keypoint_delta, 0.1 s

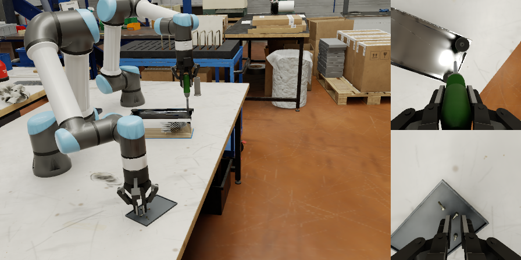R -205 667 997, 0 100 0, -99 0 -11, 13. L -61 445 1657, 1 100 0, 96 -1 28, 30. Camera 703, -2 38 92, 100 4 0

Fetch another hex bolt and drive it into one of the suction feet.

R501505500 L500505500471500492529499509
